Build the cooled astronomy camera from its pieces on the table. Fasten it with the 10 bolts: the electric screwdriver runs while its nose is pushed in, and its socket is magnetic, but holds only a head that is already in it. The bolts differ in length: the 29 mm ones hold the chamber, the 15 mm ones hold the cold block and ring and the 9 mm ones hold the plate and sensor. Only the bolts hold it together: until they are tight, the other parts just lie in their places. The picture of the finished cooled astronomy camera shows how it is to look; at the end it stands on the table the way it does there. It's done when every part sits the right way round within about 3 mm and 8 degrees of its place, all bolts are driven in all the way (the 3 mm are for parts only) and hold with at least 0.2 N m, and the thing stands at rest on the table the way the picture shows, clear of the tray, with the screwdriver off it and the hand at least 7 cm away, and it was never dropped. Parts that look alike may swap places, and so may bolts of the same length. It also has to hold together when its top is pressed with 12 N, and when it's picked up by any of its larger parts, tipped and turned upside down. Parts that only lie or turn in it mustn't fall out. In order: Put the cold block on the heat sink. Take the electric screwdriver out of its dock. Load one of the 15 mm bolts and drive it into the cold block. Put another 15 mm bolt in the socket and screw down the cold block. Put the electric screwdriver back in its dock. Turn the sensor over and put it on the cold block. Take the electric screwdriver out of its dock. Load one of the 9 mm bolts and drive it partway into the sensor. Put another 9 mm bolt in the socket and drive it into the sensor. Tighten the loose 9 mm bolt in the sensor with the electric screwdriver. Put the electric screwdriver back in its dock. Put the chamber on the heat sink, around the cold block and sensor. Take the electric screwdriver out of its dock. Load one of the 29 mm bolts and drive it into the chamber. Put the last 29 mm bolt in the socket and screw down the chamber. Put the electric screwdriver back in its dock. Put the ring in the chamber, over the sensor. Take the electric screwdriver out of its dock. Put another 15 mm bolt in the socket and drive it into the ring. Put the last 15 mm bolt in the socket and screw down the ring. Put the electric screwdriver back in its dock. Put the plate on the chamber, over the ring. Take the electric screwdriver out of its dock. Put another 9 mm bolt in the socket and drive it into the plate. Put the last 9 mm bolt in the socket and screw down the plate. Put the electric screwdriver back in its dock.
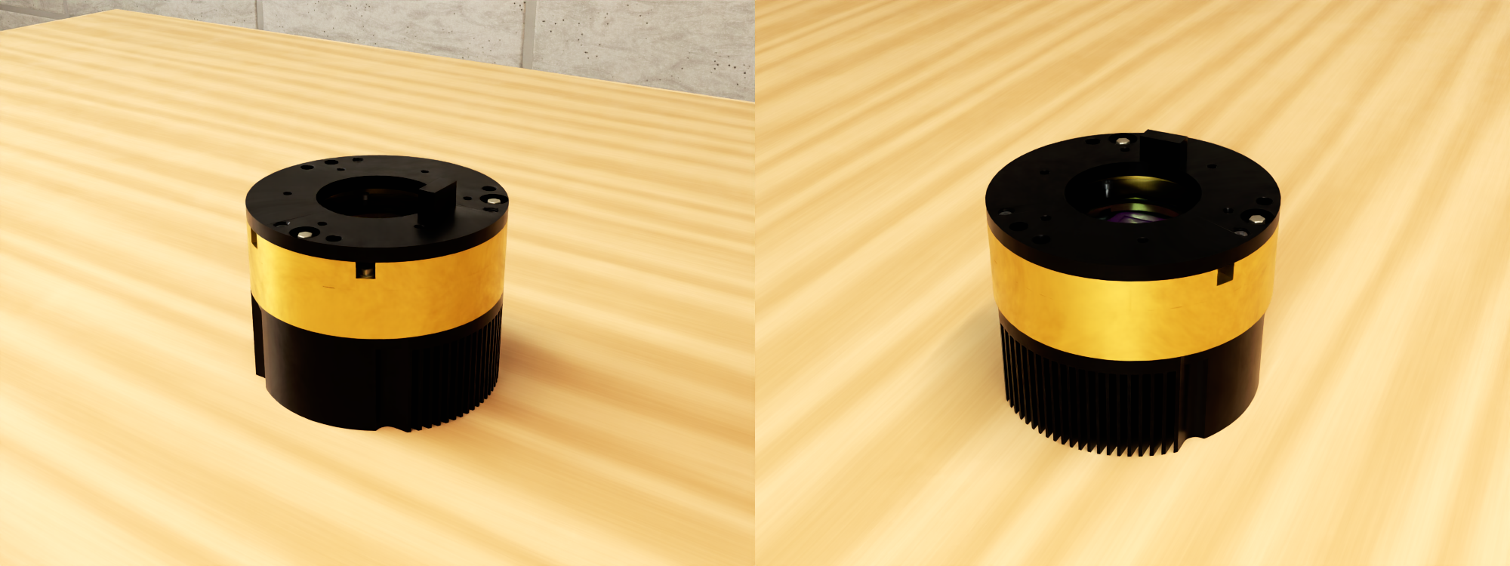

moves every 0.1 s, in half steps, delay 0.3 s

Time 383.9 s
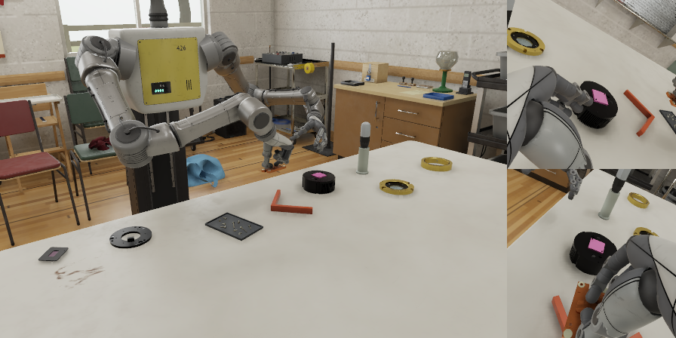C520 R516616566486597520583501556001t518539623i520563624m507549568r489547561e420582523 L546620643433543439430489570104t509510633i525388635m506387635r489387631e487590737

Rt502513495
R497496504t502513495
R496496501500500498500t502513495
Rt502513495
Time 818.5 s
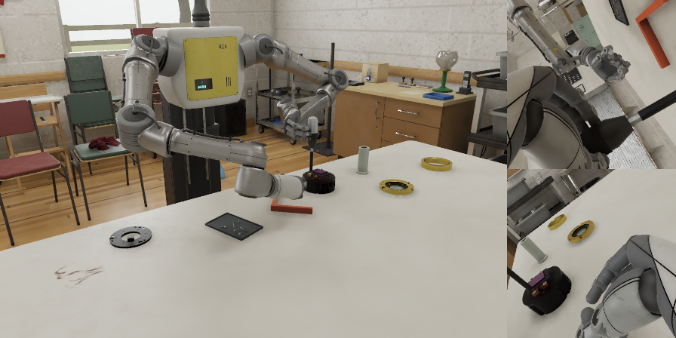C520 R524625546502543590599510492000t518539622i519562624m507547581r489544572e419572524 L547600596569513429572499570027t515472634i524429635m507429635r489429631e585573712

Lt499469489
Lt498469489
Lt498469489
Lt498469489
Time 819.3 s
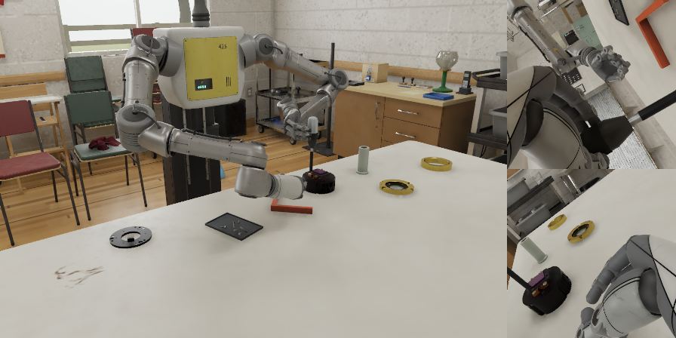C520 R524625546502543590599510492000t518539622i519562624m507547581r489544572e419572524 L547600596569513429572499570027t515472634i524429635m507429635r489429631e585573712

Lt498469489
Lt498469489
Lt498469489
Lt498469489i499516494
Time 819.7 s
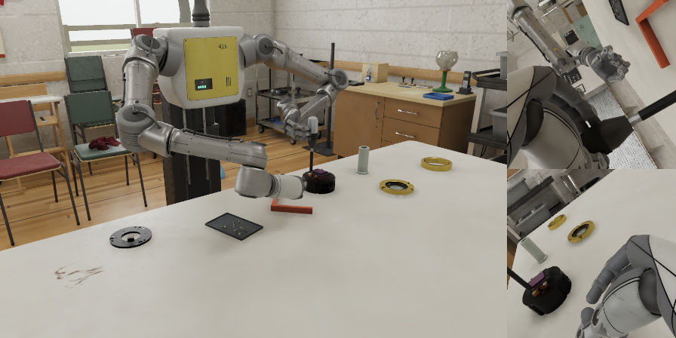C520 R524625546502543590599510492000t518539622i519562624m507547581r489544572e419572524 L547600596569513429572499570027t515473634i524429635m507429635r489429631e585573712

Lt498469489
Lt498469489
Lt498469489i498516495
Lt498469489
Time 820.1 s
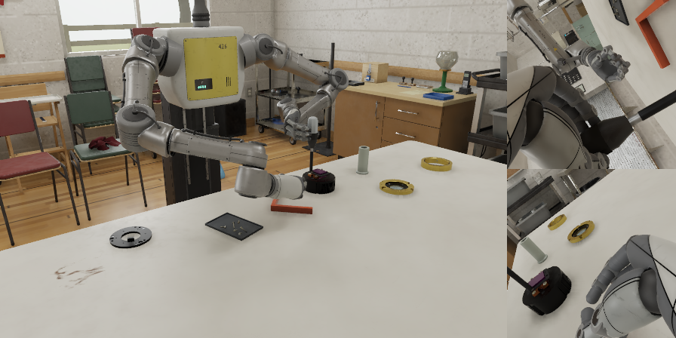C520 R524625546502543590599510492000t518539622i519562624m507547581r489544572e419572524 L547600596569513429572499570027t515472634i525429635m507429635r489429631e585573712

Lt498469489
Lt498469489
Lt498469489
Lt498469489
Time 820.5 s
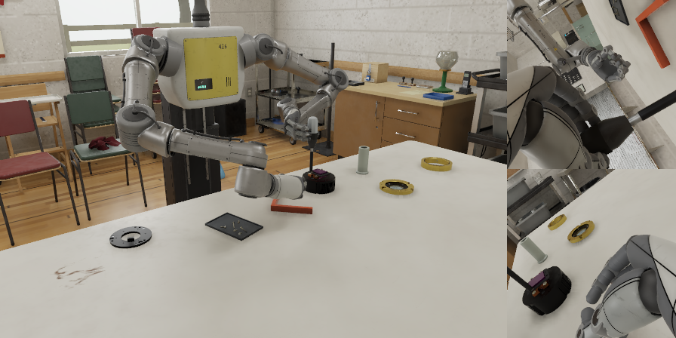C520 R524625546502543590599510492000t518539622i519562624m507547581r489544572e419572524 L547600596569513429572499570027t515472634i525429635m507429635r489429631e585573712

Lt498469489
Lt498469489
Lt498469489
Lt498469489
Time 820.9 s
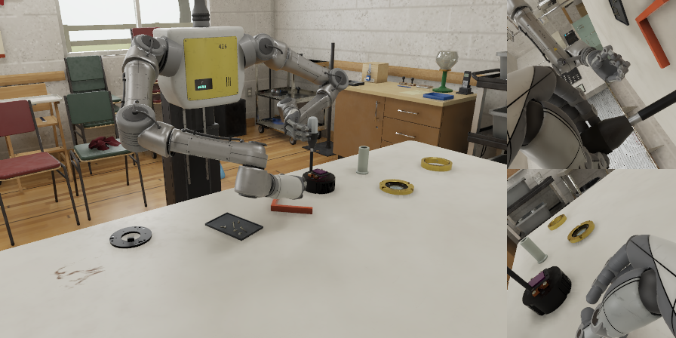C520 R524625546502543590599510492000t518539622i519562624m507547581r489544572e419572524 L547600596569513429572499570027t515472634i525429635m507429635r489429631e585573712

Lt498469489
L498498500t498469489
L500494500t498469489
L502492502t498469489
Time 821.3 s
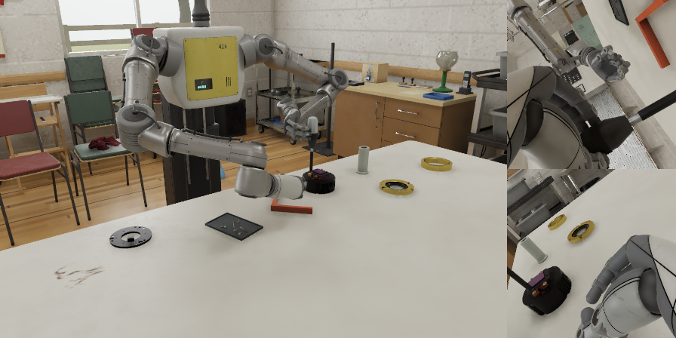C520 R524625546502543590599510492000t518539622i519562624m507547581r489544572e419572524 L547600596569513429572499570027t515472634i525429635m507429635r489429631e585573712

Lt497469489
Lt497469490
L496498501t497469490
L496500499t497469489
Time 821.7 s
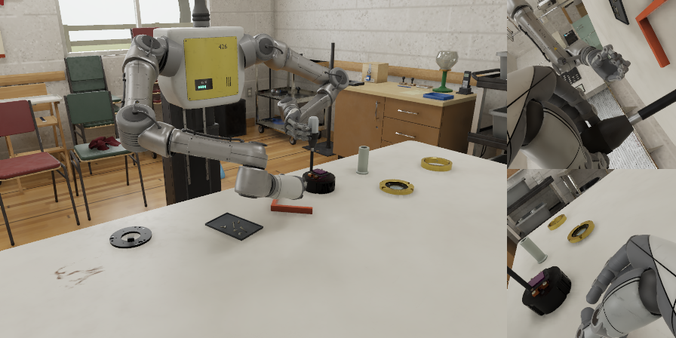C520 R524625546502543590599511492000t518539622i519562624m507547581r489544572e419572524 L548599596569514429572499570027t515472634i525429635m507429635r489429631e585572712

L498502500t497469489
Lt497469489
Lt497469489
Lt497469489
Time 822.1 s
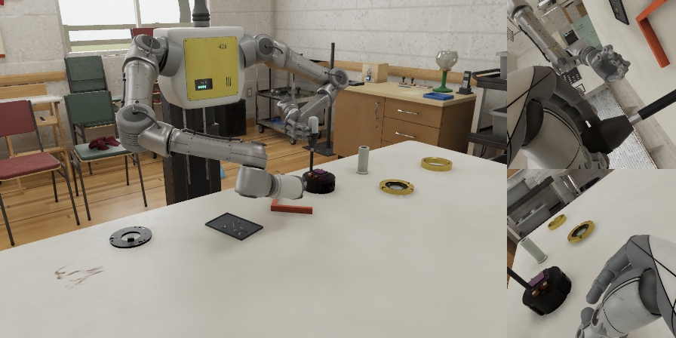C520 R524625546502543590599510492000t518539622i519562624m507547581r489544572e419572524 L547600596569513429572499570027t515472634i525429635m507429635r489429631e585573712

Lt497469489
Lt497469489
Lt497469489
Lt497469489r499504499
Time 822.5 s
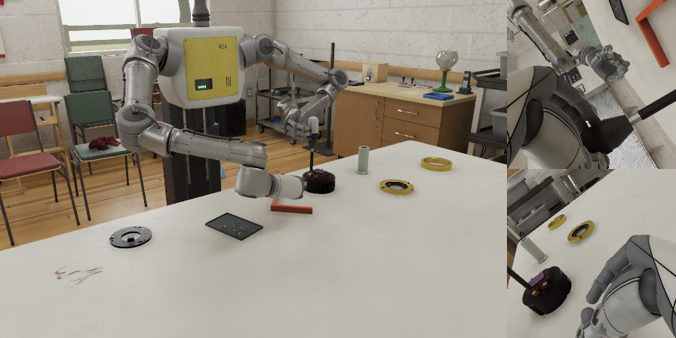C520 R524625546502543590599510492000t518539622i519562624m507547581r489544572e419572524 L547600596569513429572499570027t515472634i525429635m507429635r489429631e585573712

Lt497469489
Lt497469489
Lt497469489
Lt497469489
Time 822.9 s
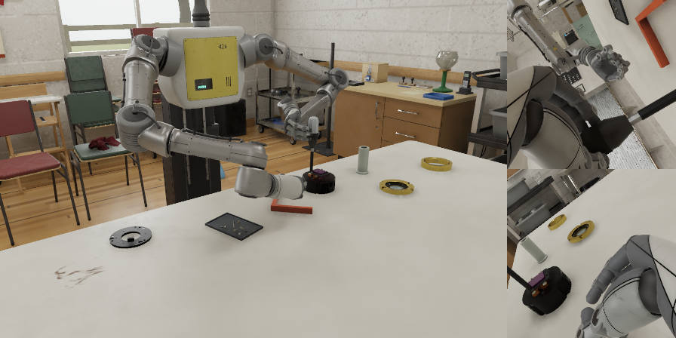C520 R524625546502543590599510492000t518539622i519562624m507547581r489544572e419572524 L547600596569513429572499570027t515472634i525429635m507429635r489429631e585573712

Lt497469489
Lt497469489
Lt497469489
Lt497469489
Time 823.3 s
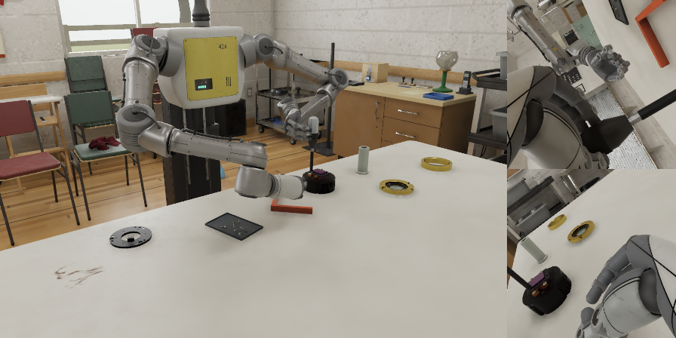C520 R524625546502543590599510492000t518539622i519562624m507547581r489544572e419572524 L547600596569513429572499570027t515472634i525429635m507429635r488429631e585573712

Lt497469489
Lt497469489
Lt496469489
Lt496469489
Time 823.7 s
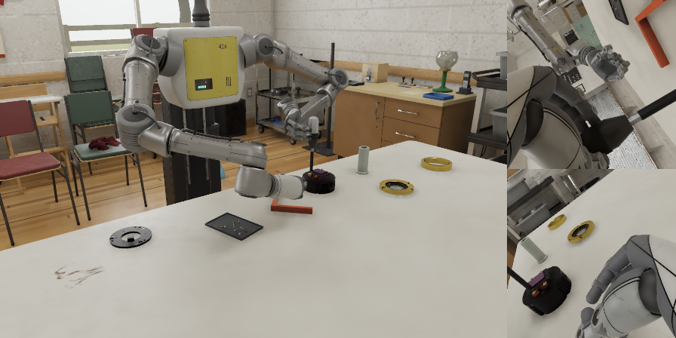C520 R524625546502543590599510492000t518539622i519562624m507547581r489544572e419572524 L547600596569513429572499570027t515472634i525429635m507429635r488429631e585572712

Lt496469489
Lt496469489
Lt496469489
Lt496469489
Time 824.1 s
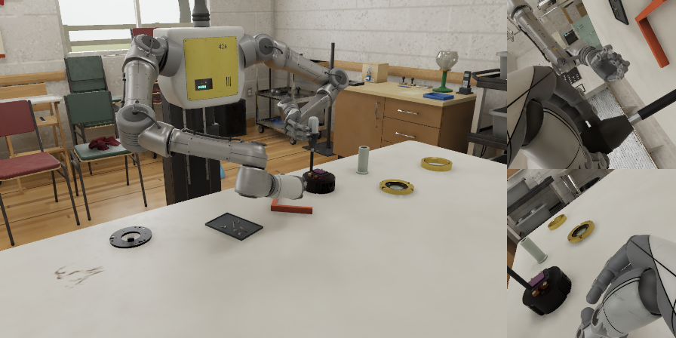C520 R524625546502543590599510492000t518539622i519562624m507547581r489544572e419572524 L547600596569513429572499570027t515472634i525429635m507429635r488429631e585573712

Lt496469489
Lt496469489
Lt496469489
Lt496469489
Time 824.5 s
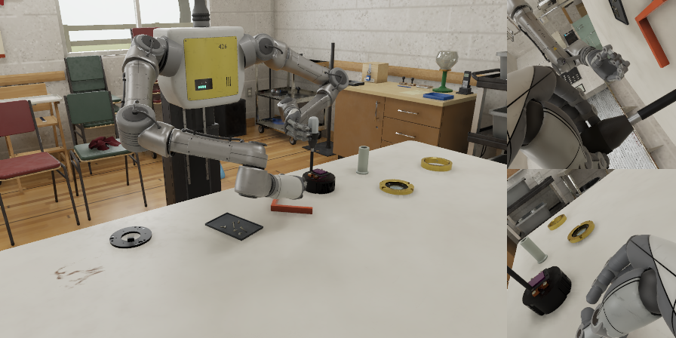C520 R524625546502543590599510492000t518539622i519562624m507547581r489544572e419572524 L547600596569513429572499570027t515472634i525429635m507429635r488429631e585573712

Lt496469489
Lt496469489
Lt496469489
Lt496469489r501504499
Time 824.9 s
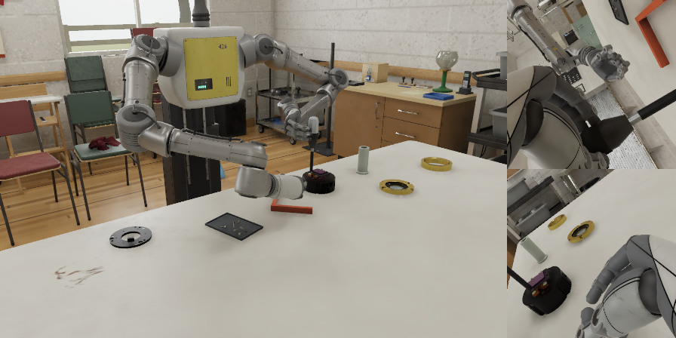C520 R524625546502543590599510492000t518539622i519562624m507547581r489544572e419572524 L547600596569513429572499570027t515472634i525429635m507429635r488429631e585573712

Lt496469489
Lt495469489
Lt495469489
L498496502t495469489i499516495
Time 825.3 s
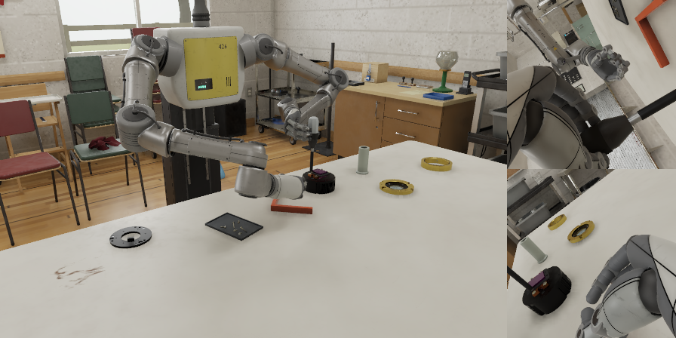C520 R524625546502543590599510492000t518539622i519562624m507547581r489544572e419572524 L547600596569513429572499570027t515472634i525429635m507429635r489429631e585573712

L500494502t495469489
Lt495469489
Lt495469489
Lt495469489
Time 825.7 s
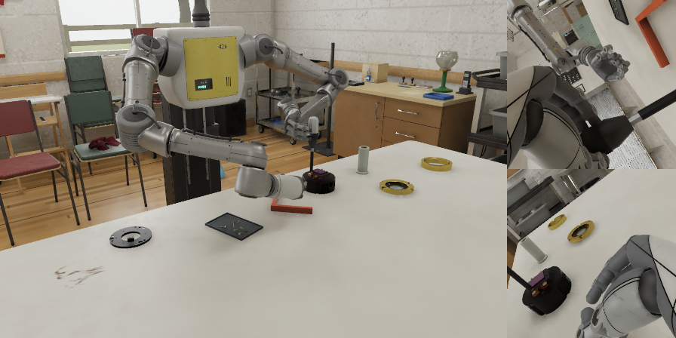C520 R524625546502543590599510492000t518539622i519562624m507547581r489544572e419572524 L548599596569513429572499570027t515472634i525429635m507429635r489429631e585572713

L498498502t495469489
L498500502t495469489
L498502502t495469489
Lt495469489
Lt495469489
Lt495469489
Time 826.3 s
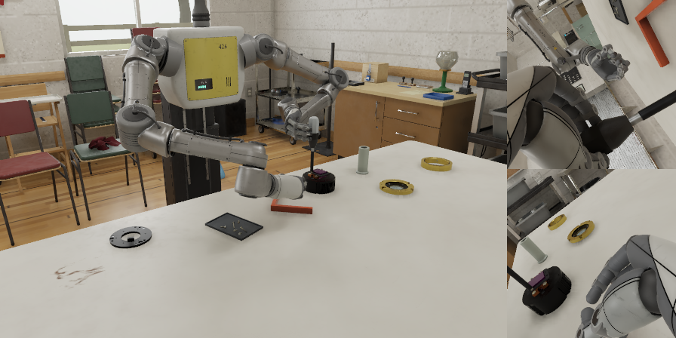C520 R524625546502543590599510492000t518539622i519562624m507547581r489544572e419572524 L548599596569513429572499570027t515472634i526429635m507429635r489429631e585572713

Lt495469489
Lt495469489
Lt496469489
Lt496469489
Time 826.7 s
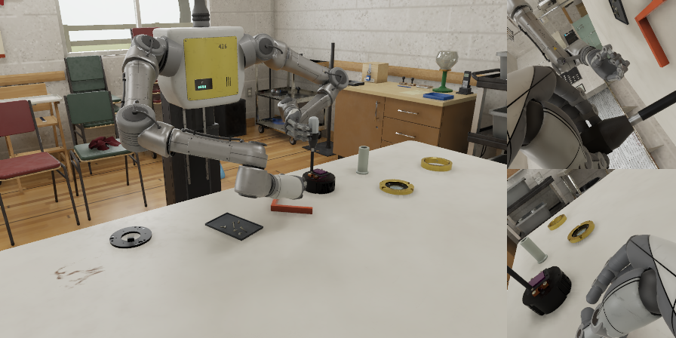C520 R524625546502543590599510492000t518539622i519562624m507547581r489544572e419572524 L548600596569513429572499570027t515472634i526429635m507429635r489429631e585572713

Lt496469489
Lt496469489
Lt496469489
Lt496469489
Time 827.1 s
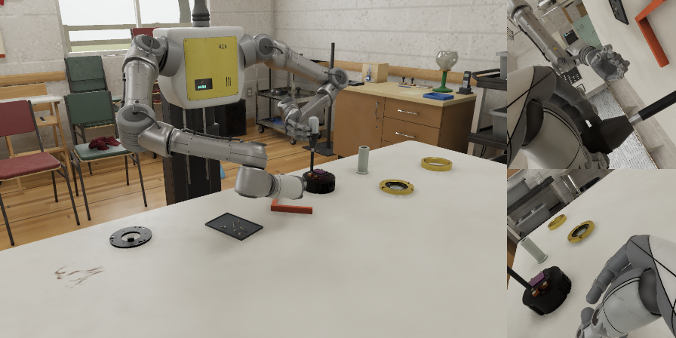C520 R524625546502543590599510492000t518539622i519562624m507547581r489544572e419572524 L548600596569513429572499570027t515472634i526429635m507429635r489429631e585572713

Lt496469489
Lt496469489
Lt496469489
Lt496469489
